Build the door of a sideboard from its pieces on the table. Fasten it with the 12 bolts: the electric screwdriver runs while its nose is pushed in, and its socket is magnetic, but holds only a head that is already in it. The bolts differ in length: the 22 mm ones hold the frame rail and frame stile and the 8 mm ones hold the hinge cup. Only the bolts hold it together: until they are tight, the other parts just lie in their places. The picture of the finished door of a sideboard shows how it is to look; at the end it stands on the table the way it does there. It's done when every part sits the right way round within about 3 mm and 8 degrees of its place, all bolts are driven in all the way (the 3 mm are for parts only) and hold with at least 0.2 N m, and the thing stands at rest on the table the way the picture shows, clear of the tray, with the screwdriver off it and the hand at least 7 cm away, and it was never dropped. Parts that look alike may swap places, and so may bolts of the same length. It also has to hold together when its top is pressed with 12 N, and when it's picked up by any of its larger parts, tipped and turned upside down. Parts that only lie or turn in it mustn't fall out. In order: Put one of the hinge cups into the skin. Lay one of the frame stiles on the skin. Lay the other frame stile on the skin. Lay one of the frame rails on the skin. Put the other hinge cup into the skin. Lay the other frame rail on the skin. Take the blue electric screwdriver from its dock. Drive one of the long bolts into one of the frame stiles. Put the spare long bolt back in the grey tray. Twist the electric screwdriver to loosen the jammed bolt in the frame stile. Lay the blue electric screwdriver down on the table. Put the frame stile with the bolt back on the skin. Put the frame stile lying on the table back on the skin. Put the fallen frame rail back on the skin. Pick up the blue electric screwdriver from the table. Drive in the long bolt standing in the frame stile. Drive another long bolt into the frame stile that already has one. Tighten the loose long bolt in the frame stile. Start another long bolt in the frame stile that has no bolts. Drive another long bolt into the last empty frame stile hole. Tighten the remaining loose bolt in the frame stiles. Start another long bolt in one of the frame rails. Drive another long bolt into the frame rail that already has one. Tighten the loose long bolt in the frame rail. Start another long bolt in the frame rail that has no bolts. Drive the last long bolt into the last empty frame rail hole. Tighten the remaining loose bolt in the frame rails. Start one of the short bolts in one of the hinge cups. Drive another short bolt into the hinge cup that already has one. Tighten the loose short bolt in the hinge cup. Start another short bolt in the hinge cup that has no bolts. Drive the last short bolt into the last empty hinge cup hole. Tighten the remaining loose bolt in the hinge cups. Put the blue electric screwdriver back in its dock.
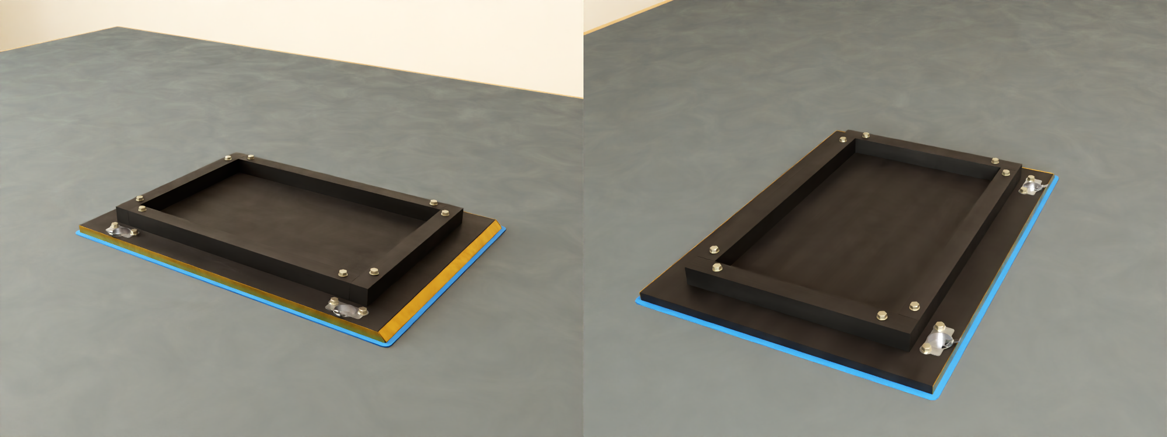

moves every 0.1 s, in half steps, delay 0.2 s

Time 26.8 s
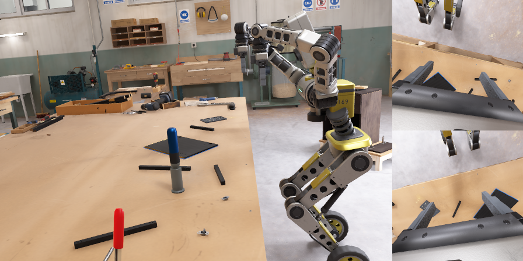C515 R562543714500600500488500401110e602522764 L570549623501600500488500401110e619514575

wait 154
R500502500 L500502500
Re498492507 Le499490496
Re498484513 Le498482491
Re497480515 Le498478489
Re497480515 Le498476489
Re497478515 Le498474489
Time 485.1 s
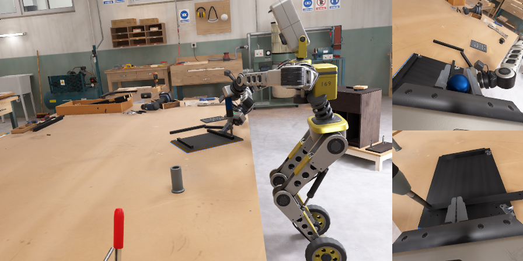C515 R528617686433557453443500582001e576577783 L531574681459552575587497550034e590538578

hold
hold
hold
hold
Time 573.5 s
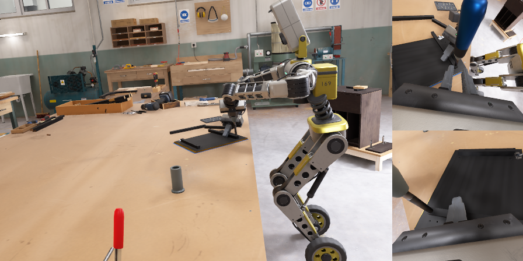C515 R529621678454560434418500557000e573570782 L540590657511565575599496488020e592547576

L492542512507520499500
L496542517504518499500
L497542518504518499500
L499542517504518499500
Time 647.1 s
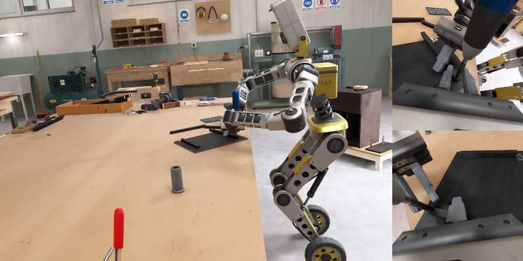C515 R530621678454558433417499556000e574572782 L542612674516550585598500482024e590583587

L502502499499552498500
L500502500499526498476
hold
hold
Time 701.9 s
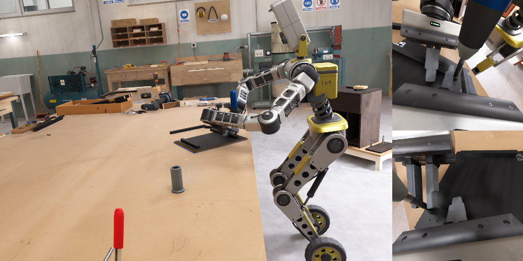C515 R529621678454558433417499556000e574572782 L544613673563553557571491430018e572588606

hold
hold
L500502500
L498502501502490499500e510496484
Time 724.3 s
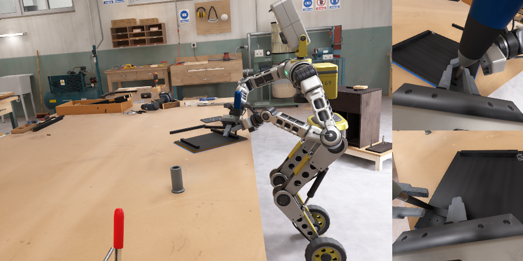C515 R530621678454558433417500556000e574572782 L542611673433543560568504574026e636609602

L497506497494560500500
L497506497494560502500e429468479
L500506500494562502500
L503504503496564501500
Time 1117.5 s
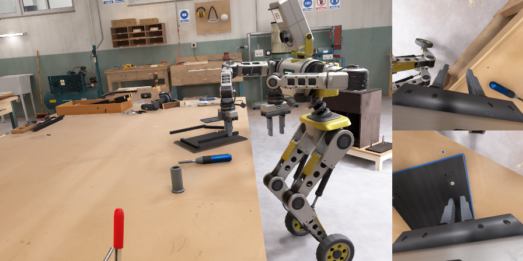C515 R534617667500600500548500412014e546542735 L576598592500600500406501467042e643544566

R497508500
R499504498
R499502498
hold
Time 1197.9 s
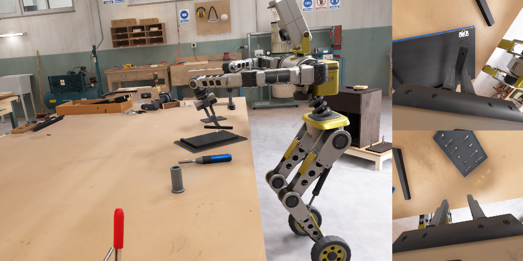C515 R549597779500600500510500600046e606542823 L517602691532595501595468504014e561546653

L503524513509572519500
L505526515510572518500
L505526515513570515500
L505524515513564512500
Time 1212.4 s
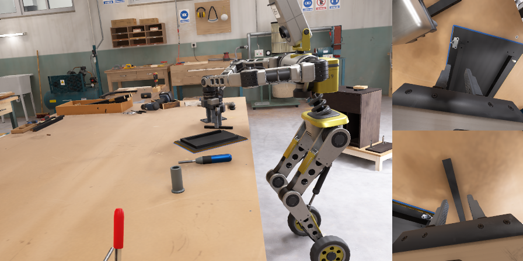C515 R525623736500600500543500590046e564544792 L514606702500600500548500412034e560545646

hold
hold
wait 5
R500500500500500500460
R500500500500500500460
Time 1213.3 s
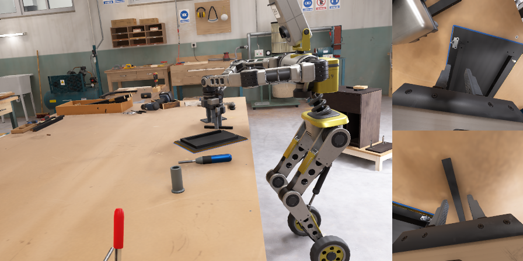C515 R525624736500600500542500591046e564545792 L514606702500600500548500412034e560545646

R500500500500500500469
hold
hold
hold
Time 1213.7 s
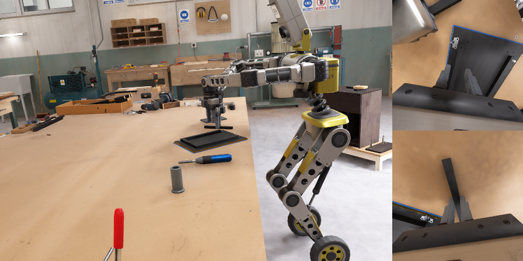C515 R525624736500600500542500591014e564545792 L514606702500600500548500412034e560545646

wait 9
R500494500
R501484502
R500466500
R499446498
R498434494503508497500 L503496497501502502511
R499436490506522495500 L508488491507504505500
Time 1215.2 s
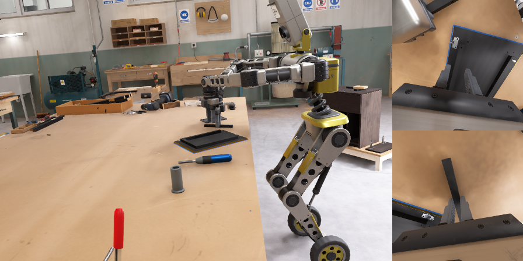C515 R525620736500600500543500591014e565543793 L514606702500600500548500412034e560545646

R500446479509536492500 L514476483517510507500
R501460470512554490500 L527462474529516512500
R504472465515566487500 L539448466537522515500
R506476461515572484500 L546438458544526517500
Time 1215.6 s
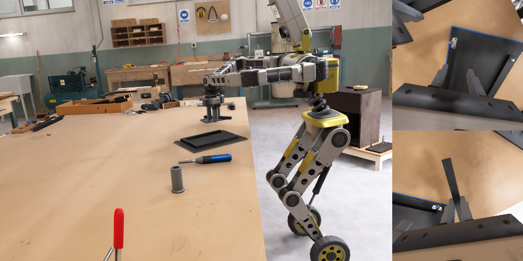C515 R525607734503600503555495583014e563538790 L516603700497600506545507411045e560544639

R506476458513574481500 L547432457547528515500
R505476456509576479500e480492449 L549428452550530512500
R506478455507576478500 L549430455549528511500
R505478454504576478500 L544438459545524506500
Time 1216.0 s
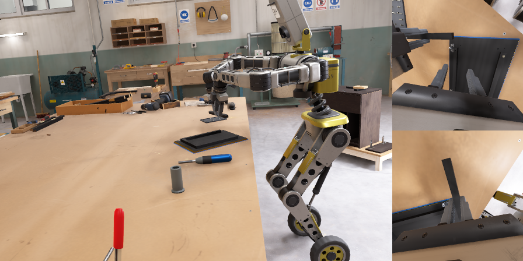C515 R526601726518598509587480544014e558536779 L525591692489592537526539411045e567545609

R505478451500574479500 L536450469535520504500
R502478451497574479500 L524466479524514503500
R501476449494572478500 L515482490514510501500
R499476453491568481500 L507494496
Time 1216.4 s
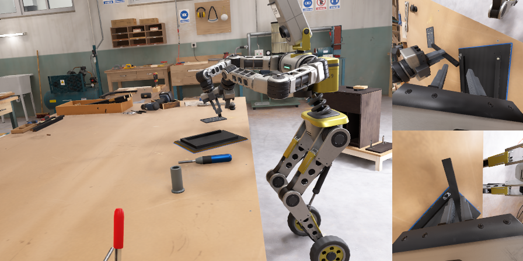C515 R527597716536593497593464491014e555536771 L534578683493575565508566425045e580549590

R499478456488564484500e506476513
R500482460488554486500e510432505
R497482466491548489500e512410490
R495482470492544491500e516412481
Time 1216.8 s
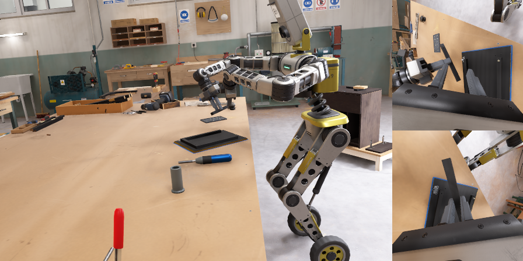C515 R527592707541588475575452455014e555535772 L536575682495571570505570429045e583551588

R494484466489550491500e520418477
R492478454484562490500e527414476
R489476454481568490500e530422479
R486478459479566494500
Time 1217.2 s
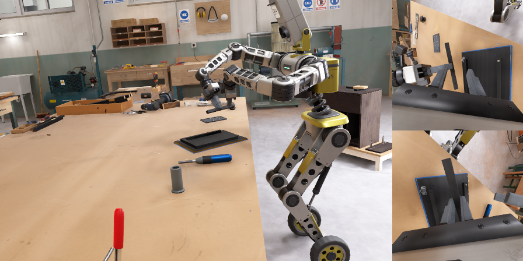C515 R527588698534581453547442434014e558517768 L536575682495571570505570429045e583551588

R487484466480552499500
R492490478486534499500
R496494490492518499500
R499496496
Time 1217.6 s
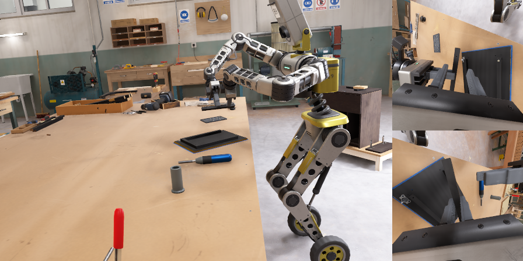C515 R524584689510572431512430429014e563505767 L537575682495571570505570429045e583551588

hold
hold
hold
hold
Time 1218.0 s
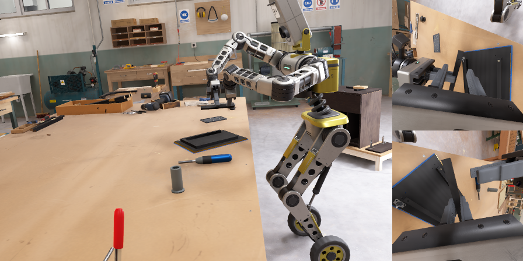C515 R523583688505569428506428431014e564504768 L536575682495571570505570429045e583551588

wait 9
L498506504
L496512511
L496520520498498501500
L494524524497498503500
L497524524497498503500
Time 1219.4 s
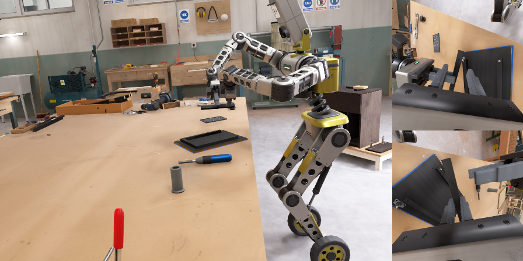C515 R524583688505569428507428431014e564505768 L536576683495571570505570429045e582551589

L496522520
L496518517
L498514513
L498508507
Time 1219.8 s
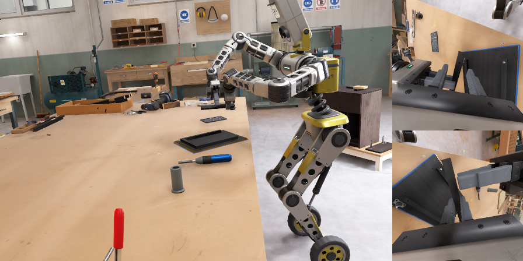C515 R524583688505569428507428431014e564505768 L535581688493572569505569428045e580553592

L498504504
hold
L501500502
L501500502500500500460
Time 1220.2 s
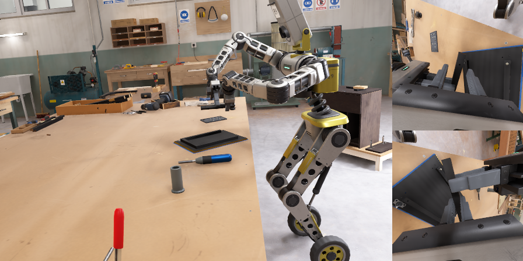C515 R524583688505569428507428431014e564505768 L535583690493572569505569428045e579554593

L500500500500500500460
L500500500500500500466
hold
hold
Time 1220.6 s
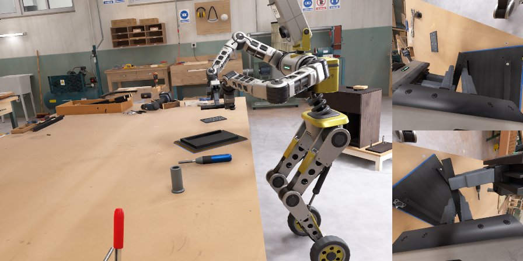C515 R523583688505569428507428431014e564505768 L535584690493572569505569428014e579554593

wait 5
R500500500500500500531
hold
hold
hold
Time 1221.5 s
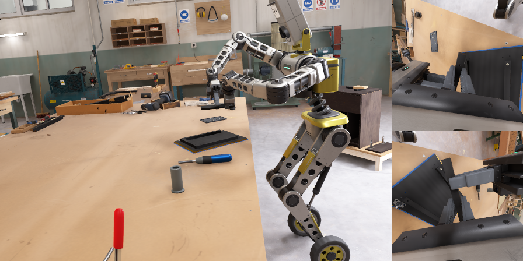C515 R524583688505569428507428431034e564504768 L535584690493572569505569428014e579554593

hold
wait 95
L500504494
L501510489
L501518480
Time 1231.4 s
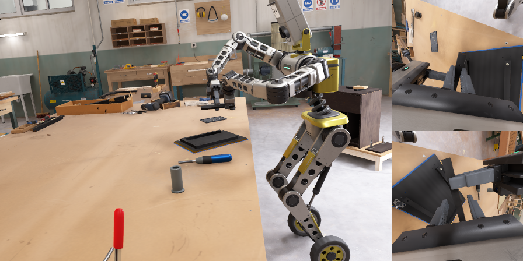C515 R524583688505569428507428431045e564504768 L535584690493572569505569428014e579554593

L502524472
L501526462
L499522456
L497516447
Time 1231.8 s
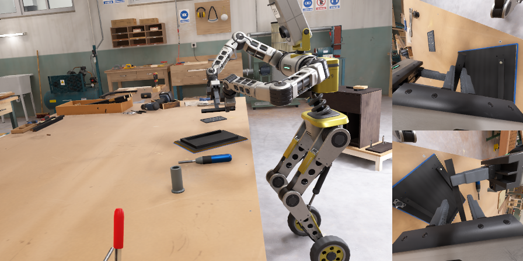C515 R524583688505569428507428431045e564504768 L535588685493572569505569428014e581556590

L494508441
L494502441
L494496447
L494496463
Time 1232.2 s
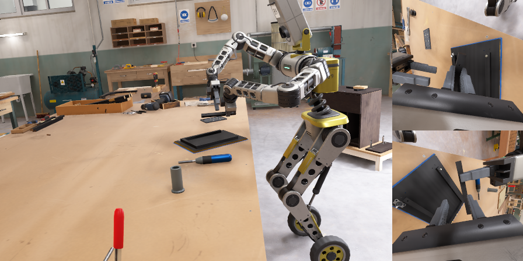C515 R524583688505569428507428431045e564505768 L535590675493572569505569428014e588557585

L496498477
L499498490
hold
hold
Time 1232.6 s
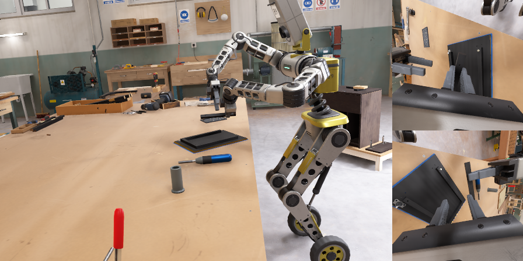C515 R524583688505569428507428431045e564505768 L533590666493572569505569428014e592556582

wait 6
R501498502503496503500
R500496503505488512500
R498496504503476524500
R500496503498466534500
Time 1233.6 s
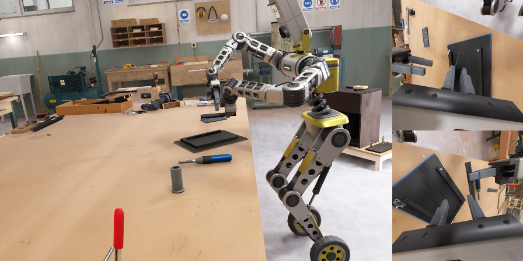C515 R524583688505570428508428431045e564504768 L534590666493572569505569428014e592556582

R500496503496460541500
R500496503497456545500
R500496503498454547500
R500496503498454547500
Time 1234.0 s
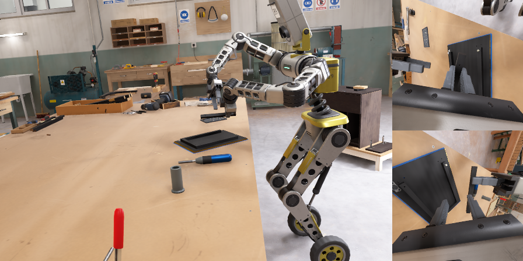C515 R523582688505571429539434436045e564505771 L534590666493572569505569428014e592556582

R500498503497454548500
R501498502497456545500e498524525
R500498503497462539500 Le499492498
R500498503498468534500
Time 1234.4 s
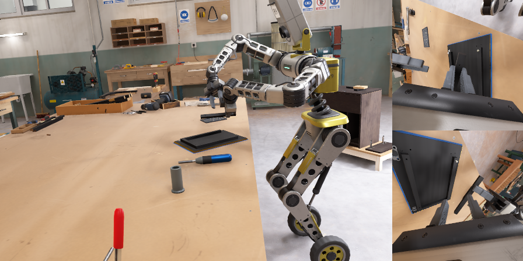C515 R523582689504571429574450455045e564508775 L534590666493572569505569428014e592556582

R500498503498478523500
R500500500499488511500
R500500500500494506500
hold
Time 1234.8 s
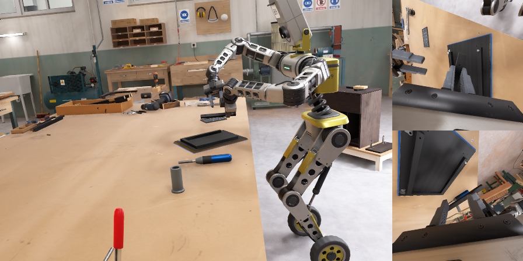C515 R523581690504570429594473478045e564512779 L534590666493572569505569428014e592555581

hold
hold
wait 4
Re498510507
Re496526517
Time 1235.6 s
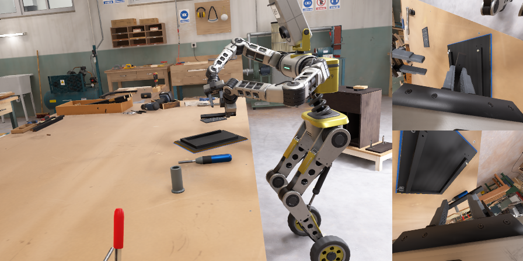C515 R524581690504570429596477482045e564512779 L534590666493572569505569428014e592555581

R500500500e494538524
Re494544524
Re496546522
Re497550521
